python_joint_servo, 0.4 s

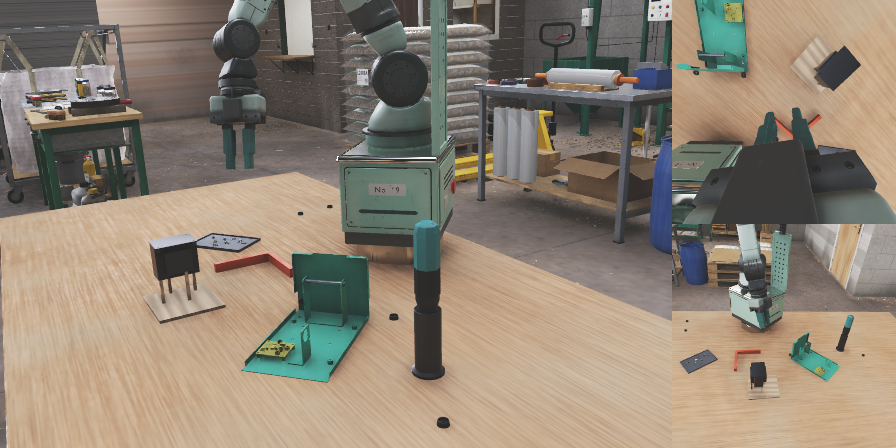R joints -16 19 33 129 1 26 -54, 242 272 255, -4 23 -97, 99 17 0, 24. Camera -294 1335 479, 30 -91 -29, -95 -30 -5
arm.servo_j([-0.288, 0.340, 0.569, 2.254, 0.026, 0.448, -0.946])
arm.gripper.move(0.024)

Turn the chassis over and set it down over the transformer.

arm.servo_j([-0.262, 0.427, 0.688, 2.269, -0.011, 0.419, -1.142])
